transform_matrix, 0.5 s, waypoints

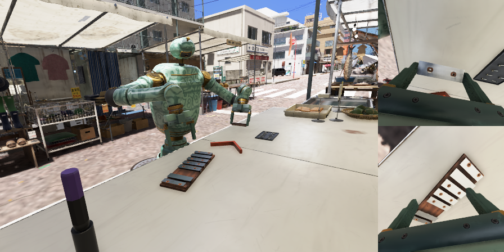R 503 -408 104, 21 -1 -98, 34 94 7, 105. L 484 122 63, 5 -39 -92, 99 12 0, 96. Base. Camera 1084 -964 374, -67 70 -25, 73 68 -5
right matrix: -0.917 0.339 0.209 0.503 0.345 0.938 -0.008 -0.408 -0.199 0.065 -0.978 0.104; gripper: 0.105
left matrix: -0.114 0.992 0.050 0.484 0.912 0.125 -0.391 0.122 -0.394 0.001 -0.919 0.063; gripper: 0.096
base: 0.000 0.000 0.000

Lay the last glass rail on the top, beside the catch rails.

right matrix: -0.917 0.339 0.210 0.504 0.346 0.938 -0.006 -0.410 -0.199 0.067 -0.978 0.104
left matrix: -0.110 0.993 0.048 0.484 0.914 0.120 -0.389 0.121 -0.391 0.001 -0.920 0.063; gripper: 0.086
base: 0.009 -0.031 -0.216
